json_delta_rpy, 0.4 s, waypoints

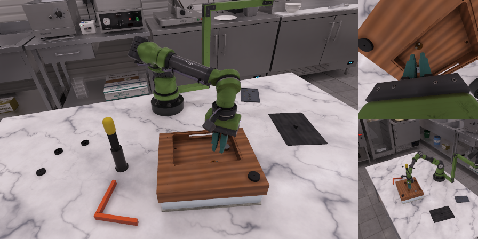R 484 83 127, 1 -7 -100, -62 -79 4, 13. Camera 941 -127 592, -80 16 -58, 23 97 -5

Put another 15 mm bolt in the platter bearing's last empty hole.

{"arm": {"position": {"x": -65.4, "y": 39.1, "z": 11.3}, "rotation": {"roll": 0.3, "pitch": 0.7, "yaw": 21.4}}}
